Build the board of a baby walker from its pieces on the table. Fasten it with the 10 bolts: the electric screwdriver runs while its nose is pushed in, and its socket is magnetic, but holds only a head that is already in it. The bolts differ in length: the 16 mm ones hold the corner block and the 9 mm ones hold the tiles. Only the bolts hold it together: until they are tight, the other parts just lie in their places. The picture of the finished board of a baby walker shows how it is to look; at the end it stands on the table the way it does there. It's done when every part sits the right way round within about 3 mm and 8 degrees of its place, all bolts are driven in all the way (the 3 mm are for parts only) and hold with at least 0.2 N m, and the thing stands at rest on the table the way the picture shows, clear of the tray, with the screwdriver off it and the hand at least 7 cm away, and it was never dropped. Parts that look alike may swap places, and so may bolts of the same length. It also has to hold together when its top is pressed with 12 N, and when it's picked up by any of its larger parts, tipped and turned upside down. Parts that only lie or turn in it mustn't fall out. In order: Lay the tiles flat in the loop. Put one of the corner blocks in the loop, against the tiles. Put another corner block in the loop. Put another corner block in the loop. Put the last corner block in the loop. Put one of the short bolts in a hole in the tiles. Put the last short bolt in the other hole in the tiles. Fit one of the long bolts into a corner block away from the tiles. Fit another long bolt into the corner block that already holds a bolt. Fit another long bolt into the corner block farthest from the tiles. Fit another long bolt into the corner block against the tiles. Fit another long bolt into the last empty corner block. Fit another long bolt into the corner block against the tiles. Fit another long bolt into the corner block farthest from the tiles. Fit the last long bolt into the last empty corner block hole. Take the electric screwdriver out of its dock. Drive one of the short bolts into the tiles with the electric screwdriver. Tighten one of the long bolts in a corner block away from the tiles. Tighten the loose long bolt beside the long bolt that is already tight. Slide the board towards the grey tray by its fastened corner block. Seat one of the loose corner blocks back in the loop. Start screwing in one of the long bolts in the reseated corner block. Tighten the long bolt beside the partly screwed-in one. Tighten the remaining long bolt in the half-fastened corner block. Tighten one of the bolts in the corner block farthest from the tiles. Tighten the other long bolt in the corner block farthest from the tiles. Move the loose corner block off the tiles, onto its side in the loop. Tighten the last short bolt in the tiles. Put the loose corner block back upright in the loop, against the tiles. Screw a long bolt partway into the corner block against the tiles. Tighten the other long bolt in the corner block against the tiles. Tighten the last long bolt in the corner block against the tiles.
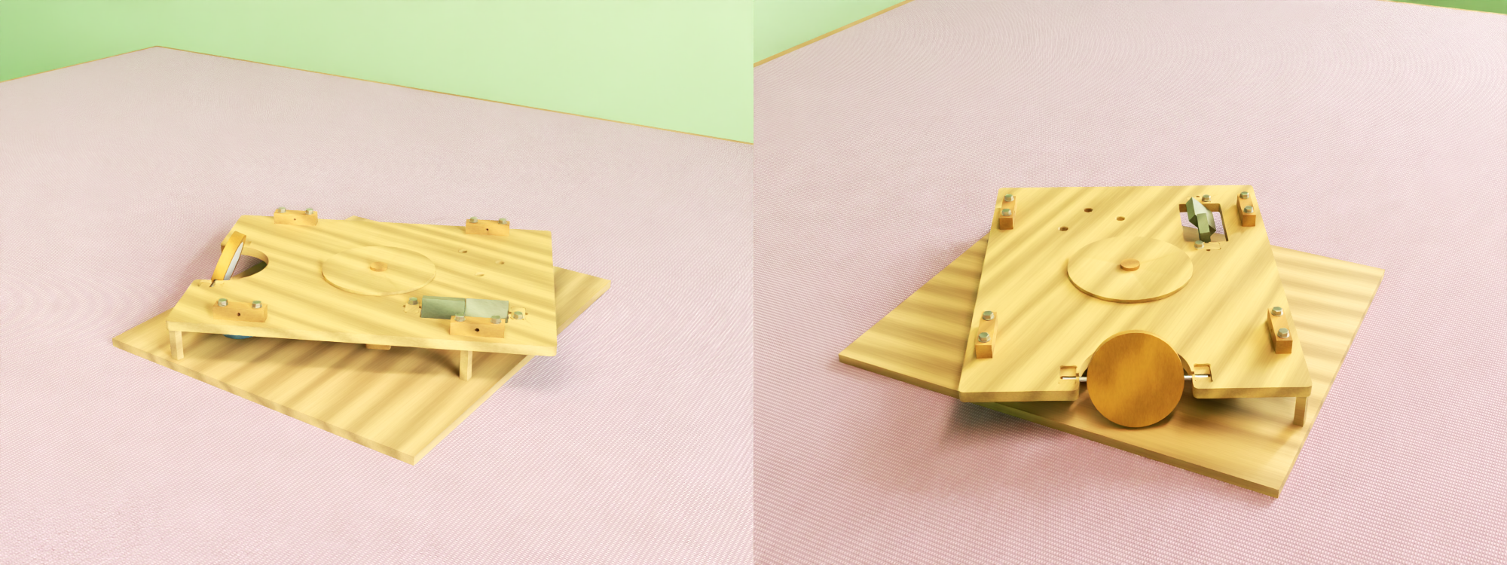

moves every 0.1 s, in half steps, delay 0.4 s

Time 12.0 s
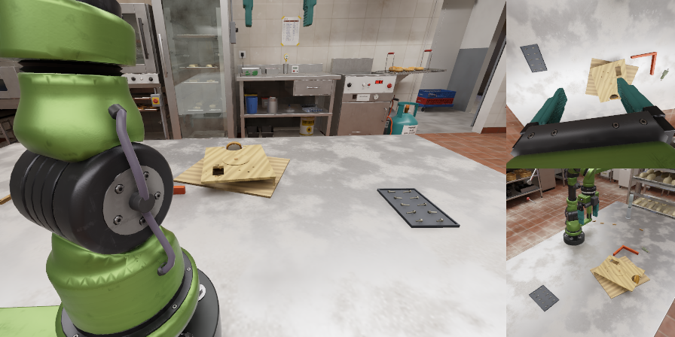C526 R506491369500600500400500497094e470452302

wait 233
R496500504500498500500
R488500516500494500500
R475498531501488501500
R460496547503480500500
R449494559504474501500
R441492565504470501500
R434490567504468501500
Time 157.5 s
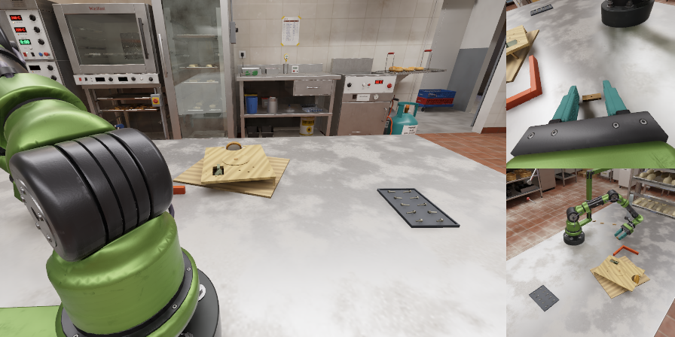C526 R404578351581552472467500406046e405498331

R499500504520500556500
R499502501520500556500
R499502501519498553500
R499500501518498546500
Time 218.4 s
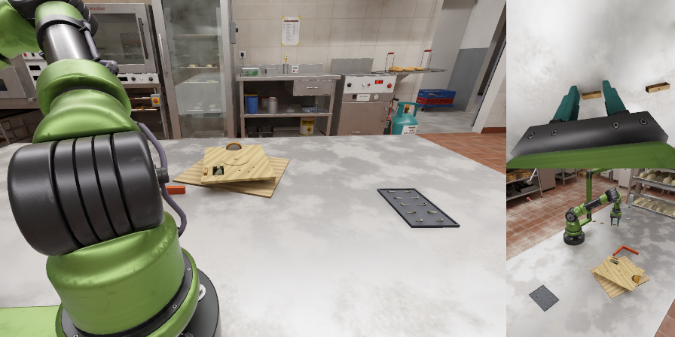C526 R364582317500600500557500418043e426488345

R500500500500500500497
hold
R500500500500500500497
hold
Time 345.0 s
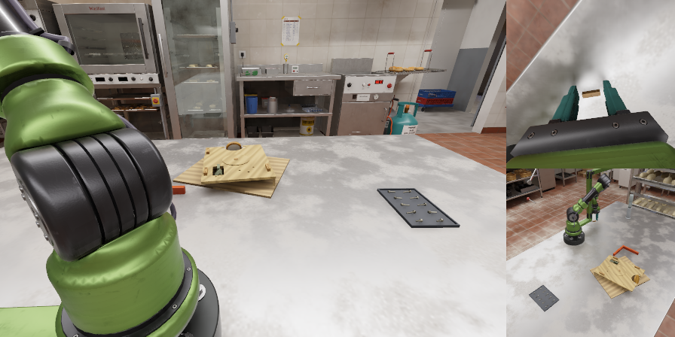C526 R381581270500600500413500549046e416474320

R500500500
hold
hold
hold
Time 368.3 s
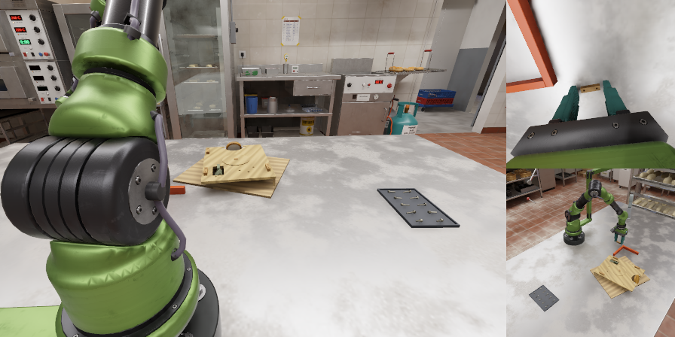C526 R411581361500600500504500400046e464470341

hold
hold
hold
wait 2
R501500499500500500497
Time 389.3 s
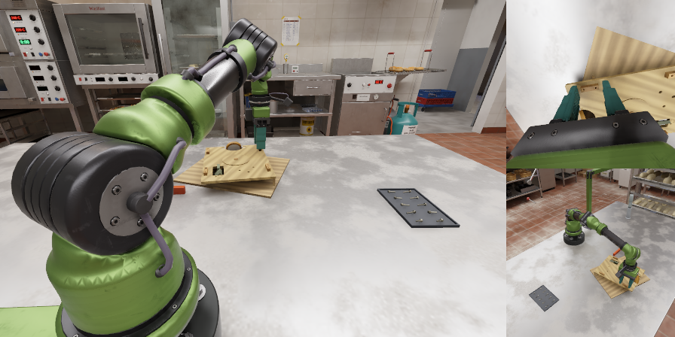C526 R500569432500600500513500401044e493501356

R580490451500516500529
R578494447499516499500
R581492444500518500500
R582490442500518500500
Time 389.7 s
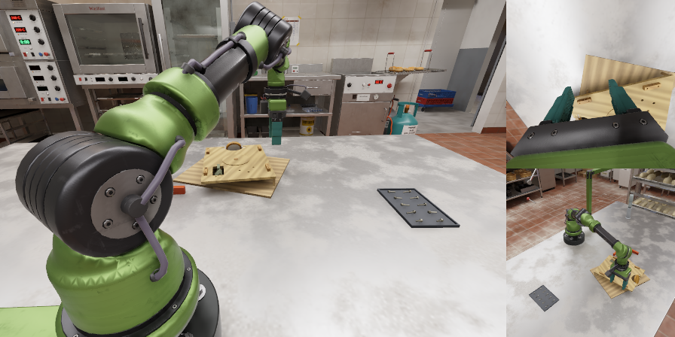C526 R514563426500600500503500400072e499497351

R581494438500518500500e538488456
R578496438500518500500
R576500437500518500500
R572504436499516501500e517488469
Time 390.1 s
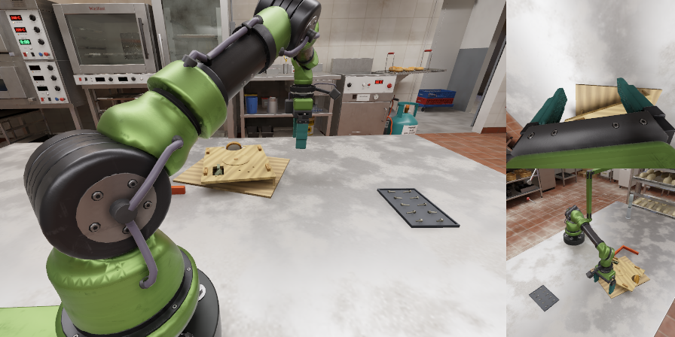C526 R531562415500600500490500400094e507492343

R572508433499516499500e505482477
R568510432499518499500e501480482
R563516428500518500500e501484482
R562522426500518500500e504488484
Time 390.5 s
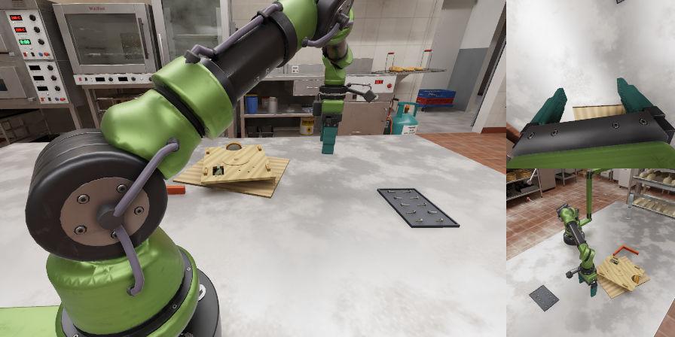C526 R548561401500600500478500403094e514489333

R556534427500516500500e502494489
R546542431500516500500e503500497
R540546441500514500500e504506501
R532542453500510500500e504510504
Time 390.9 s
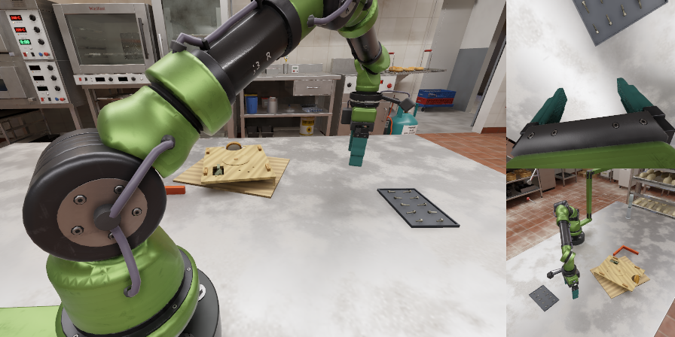C526 R562564387500600500465500406094e515486329

R520532467500506500500
R510518480499504499500
R504508490
hold
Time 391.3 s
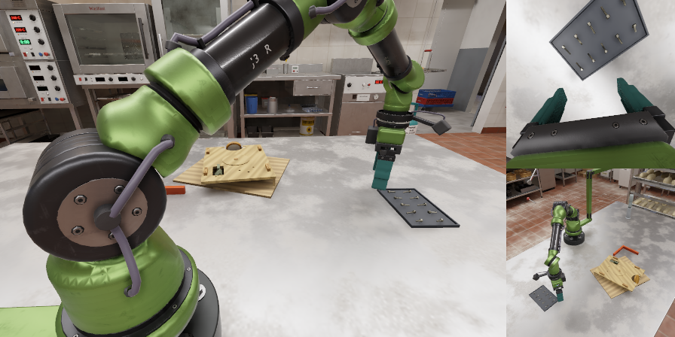C526 R572573373500600500455500411094e516486327

R500500500
hold
hold
hold
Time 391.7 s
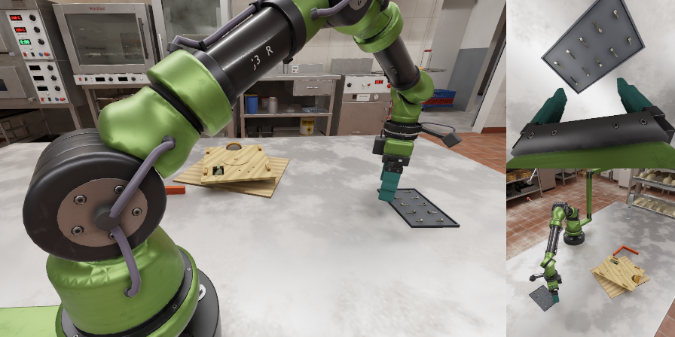C526 R574576369500600500453500412094e517487327

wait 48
R500496500e495498506
R501490499
R503480497500506500500e489494509
R504472496500514500497
R505470494500526500500
R506474487500540500500
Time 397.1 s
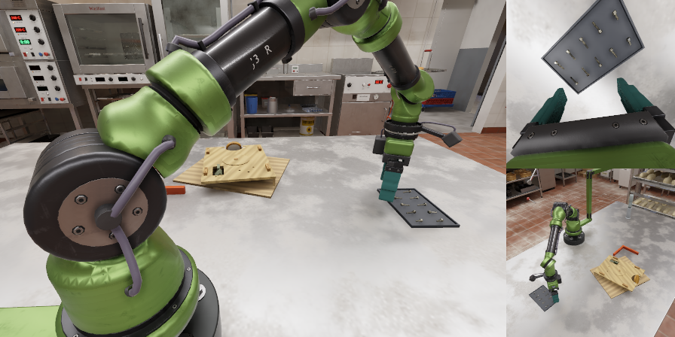C526 R574576369500600500453500412094e516487328

R506482484500552500500
R508488480500560500497
R509494478500564500500
R510498480501564501497
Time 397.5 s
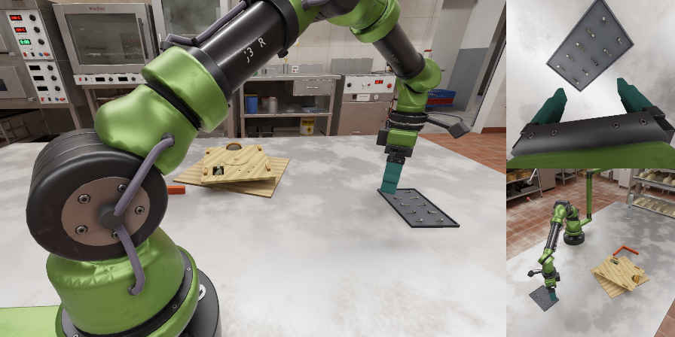C526 R575571368500600500444500417094e514485329

R509498481500564500500
R508498480500564500497
R508496480500564500500
R507498477500566500497
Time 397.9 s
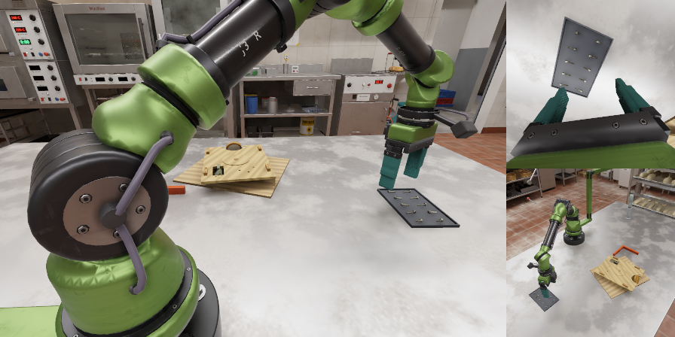C526 R577568363500600500412500453085e513483328

R507498477500566500500
R509500478500564500497
R508500480500564500500
R505502480500566500497e494504513
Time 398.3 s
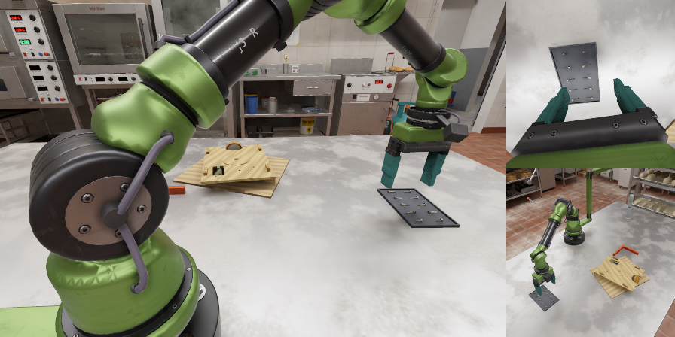C526 R579567359500600500400500499079e512483329

R505502480500566500500
R506504478500564500497
R506508478500564500500
R505510480500564500497
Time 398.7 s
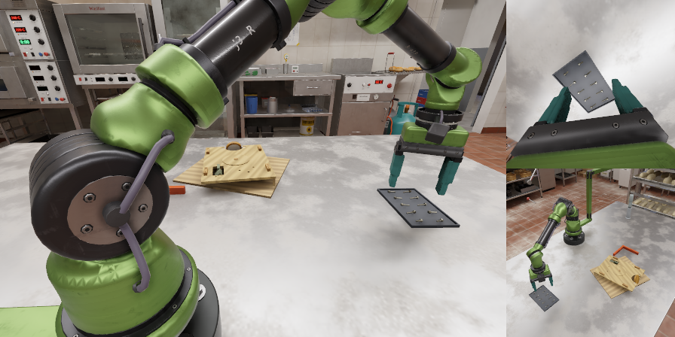C526 R580567355500600500411500546073e512483329

R505514480500564500500
R506520478500564500497
R505524480500562500500
R504524484500554500497
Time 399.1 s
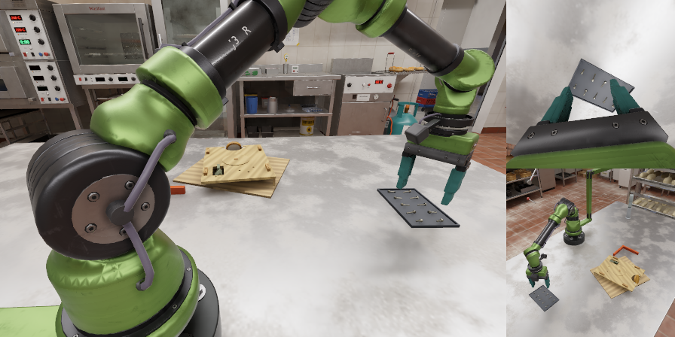C526 R581569350500600500443500582067e511484332

R502522489500542500500
R501516493500528500497
R501508499500514500500
R501504499500504500497
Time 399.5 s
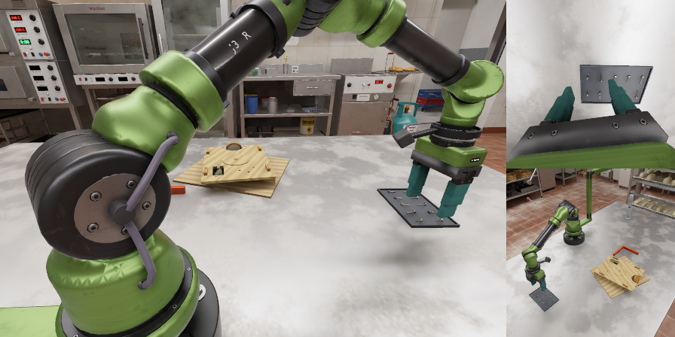C526 R582573346500600500485500599061e511486333

hold
R500500500500498500497
hold
R500500500500500500497
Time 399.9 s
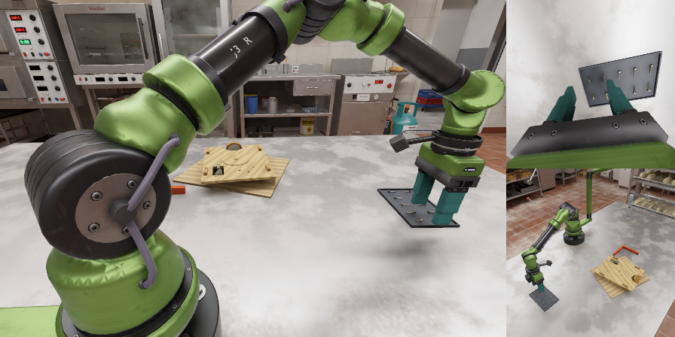C526 R583576345500600500503500600055e512488335

hold
R500500500500500500497
hold
R500500500500500500497
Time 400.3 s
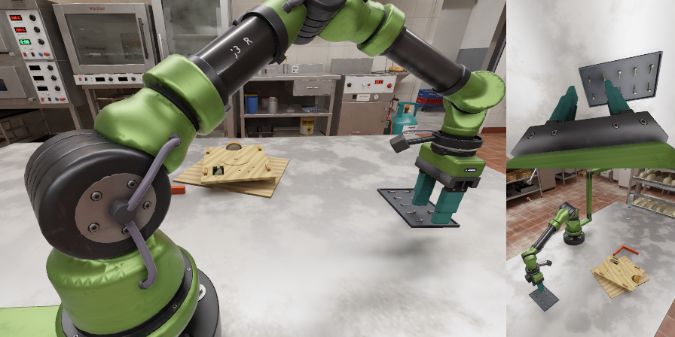C526 R583576345500600500503500600049e512488335

hold
R500500500500500500497
hold
R500500500500500500496
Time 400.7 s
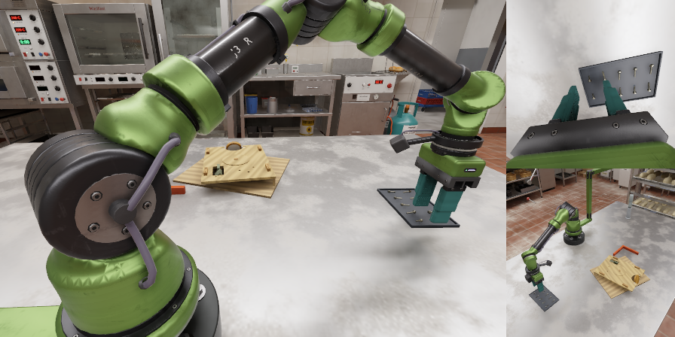C526 R583576345500600500503500600043e512488335

hold
hold
hold
hold
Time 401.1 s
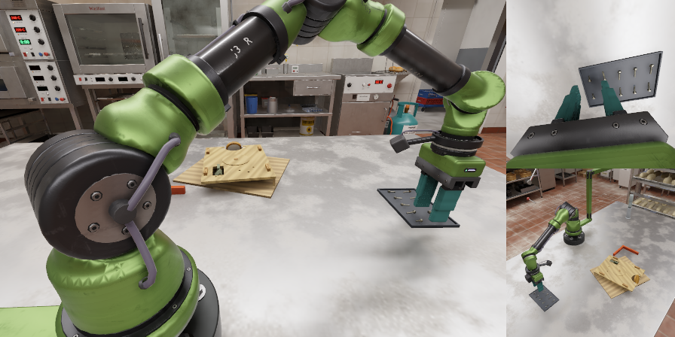C526 R583576345500600500503500600036e512488335

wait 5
R500500500500500500497
R500504500
R499510499
R499512499500502500500
R499510499500502500497
hold
R499502499500500500497
hold
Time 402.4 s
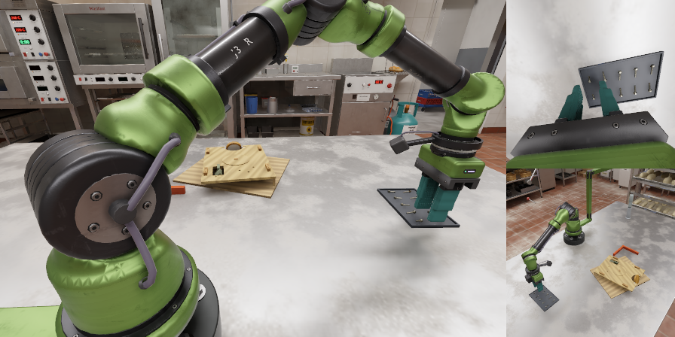C526 R583577344500600500503500600033e512488335

R500498500500500500497
hold
R501500501500500500497
R501504501
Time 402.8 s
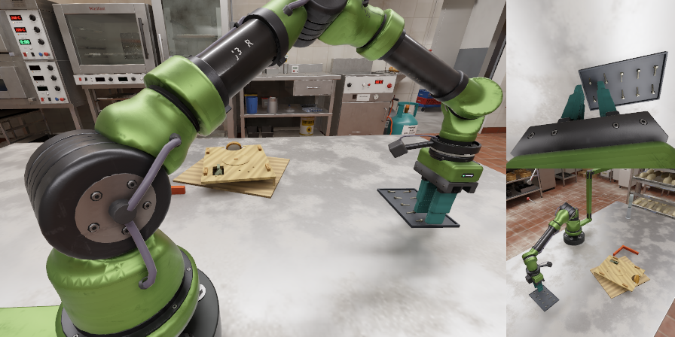C526 R583578344500600500504500600027e512489335

R500508500500500500497
R501508499
R501508499500500500497
R500508500
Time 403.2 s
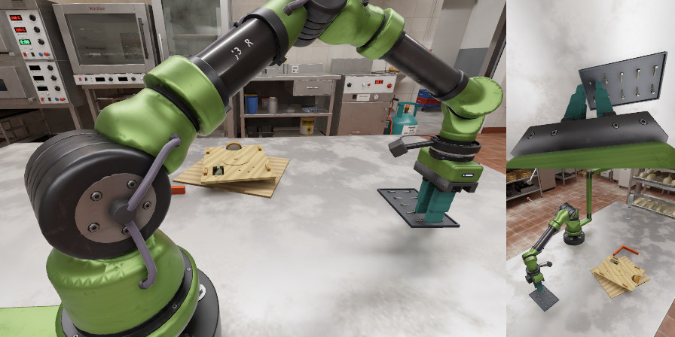C526 R583578344500600500504500600021e512489335

R499508501
R500510503
R501510501
R500500500
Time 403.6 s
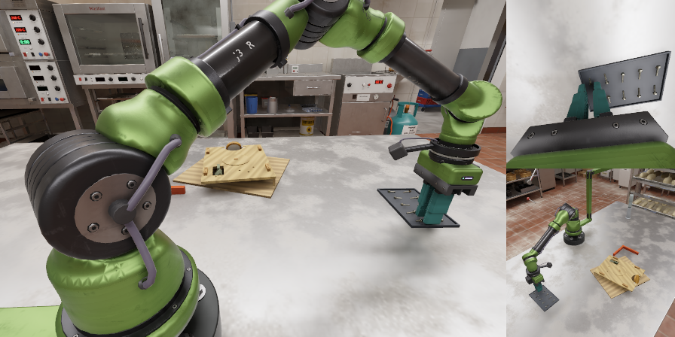C526 R583579344500600500504500600015e513490335

R500500500500500500503
hold
hold
hold
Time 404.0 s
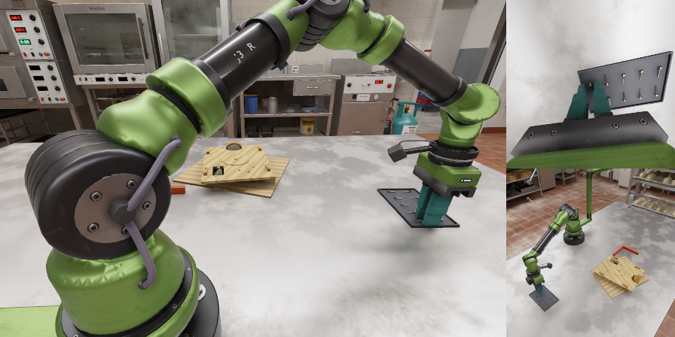C526 R583580344500600500504500600015e513490335

R500500500500500500497
hold
R500500500500500500497
R501502501
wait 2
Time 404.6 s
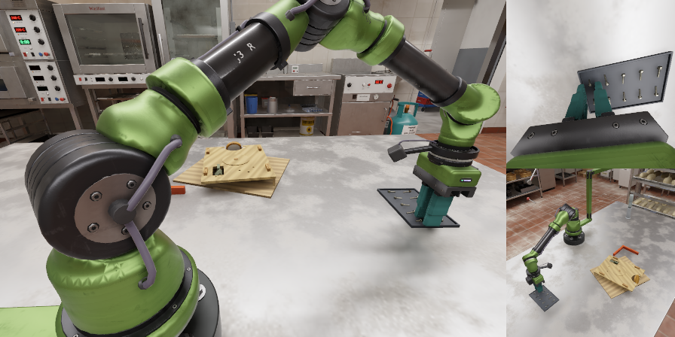C526 R583580344500600500504500600018e513490335

R500502500
hold
R500502500500500500503
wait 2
R500502497500500500497
hold
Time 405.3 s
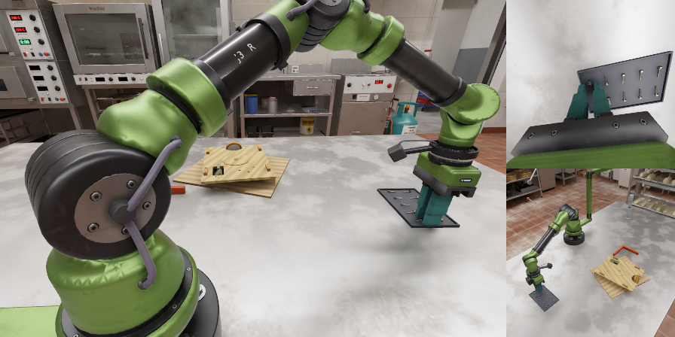C526 R583580344500600500504500600015e513490335

R499502499500500500497
R499502499500500500493
hold
R499502504500500500496
hold
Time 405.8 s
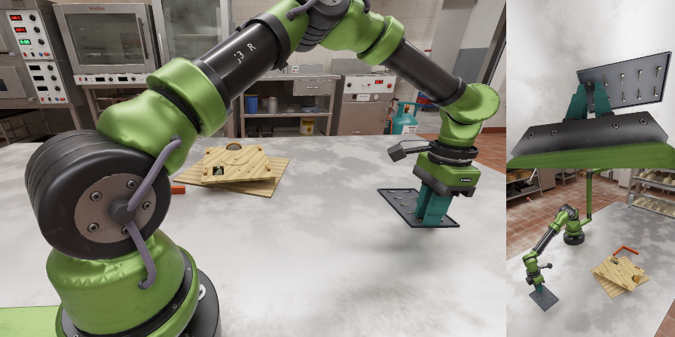C526 R583580345500600500504500600018e513490335

R501504501500500500497
R500504500
hold
R500504500500500500504
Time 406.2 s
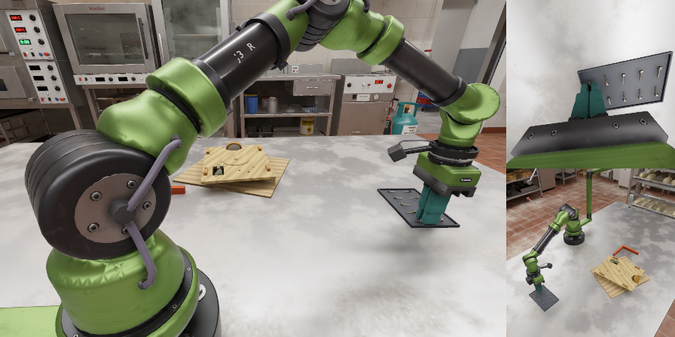C526 R583580344500600499504501600006e513490335

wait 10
R500502500
R499498499
R500492500500496500500
R501488501500492500500
R503490503500484500490
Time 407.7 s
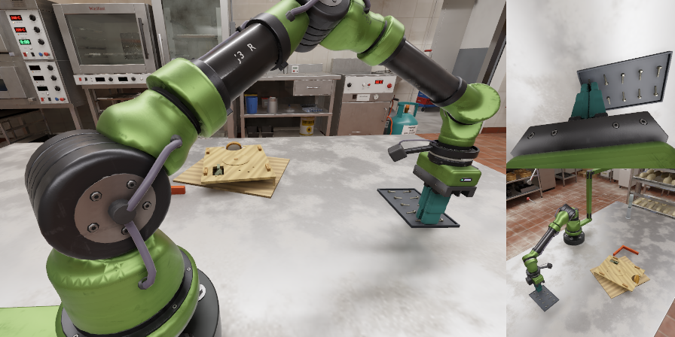C526 R583580345500600500504500600006e513490335

R503490503500474500500
R499502499500506500500
hold
hold
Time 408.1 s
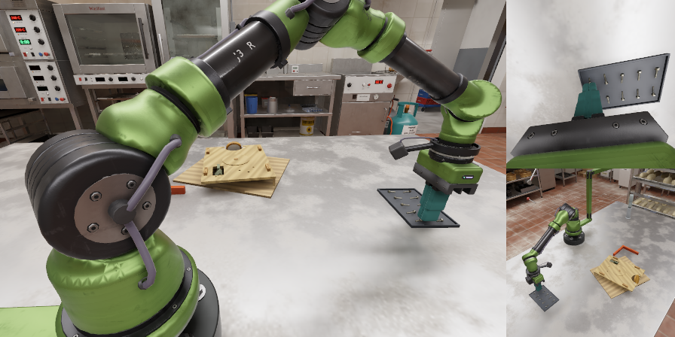C526 R583579345500600499500501600000e513490335

hold
hold
hold
R500498500500500500540
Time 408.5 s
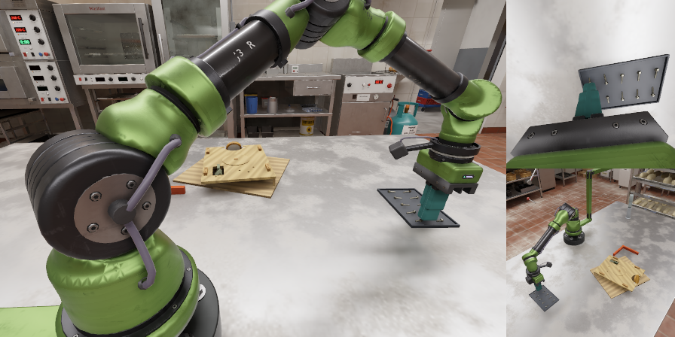C526 R583579344500600499500501600000e513489335

R500494500500500500540
R500490500500500500540
R500488500500500500540
R500488500500500500540
R500490500500500500540
R500494500500500500531
hold
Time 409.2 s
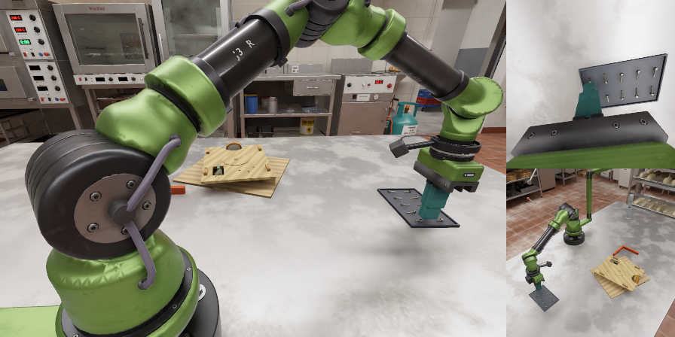C526 R583578344500600500500500600000e513489335

hold
hold
R500500500
hold
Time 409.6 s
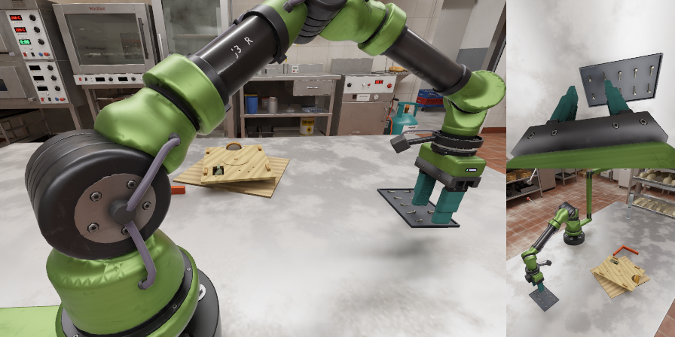C526 R583576344500600500500500600058e512488334

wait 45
R500496500
R500490500
R500482500
R500478500500500500493
R500484500500502500500
R499494501500504500500
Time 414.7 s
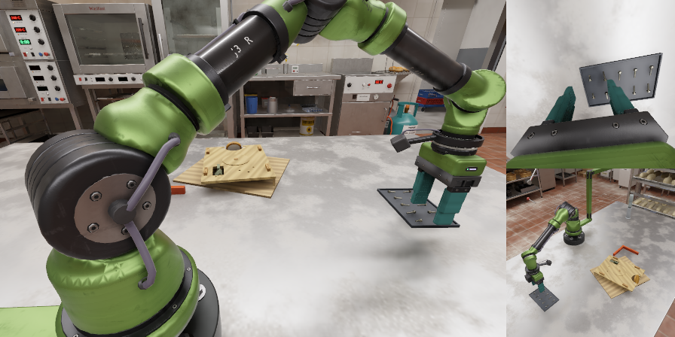C526 R583575344500600500500500600060e512488334

R499506501500506500493
R499516499500506500500
R500520497500504500493
R500518500
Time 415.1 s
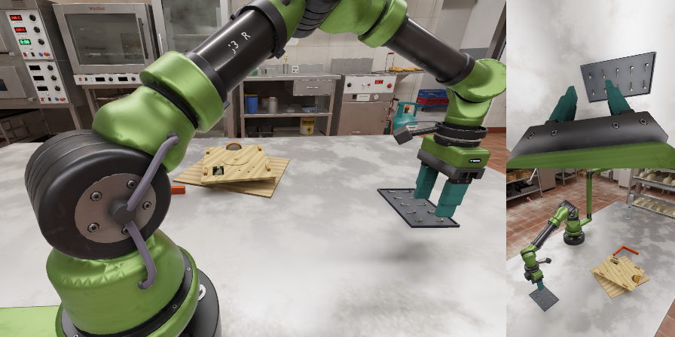C526 R583571344500600500501500600053e511486334

R500512500500500500497
R500506500500500500500
hold
hold
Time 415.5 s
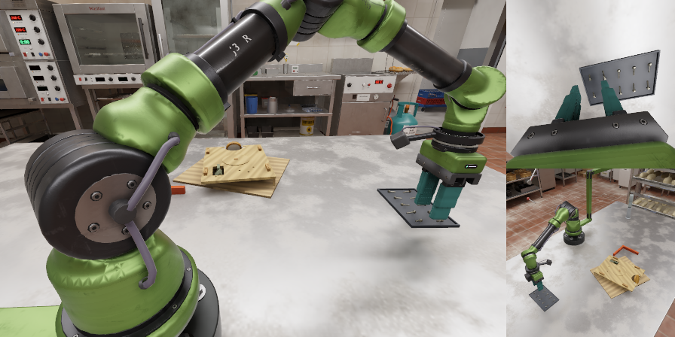C526 R583574344500600500505500600039e511487334

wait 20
R500500500500500500493
R500502500
R500506500
R500510500500500500504
R500512500500500500504
R499508501500500500504
